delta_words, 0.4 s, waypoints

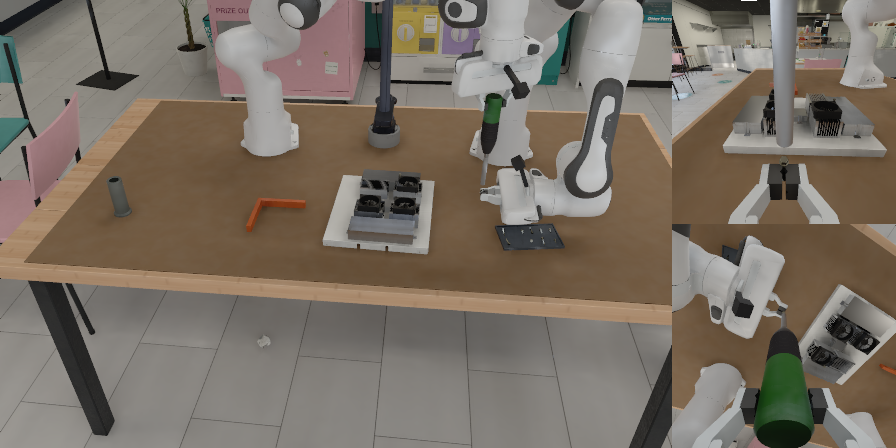R 333 592 1263, 0 100 -1, -95 0 -31, 37. L 342 835 1263, -99 0 14, 14 0 99, 2. Camera 939, -2 59 81, 100 3 0

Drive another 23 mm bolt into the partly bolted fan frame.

R right 1 down 9 tipaway 0 close 9 L up 1 open 2
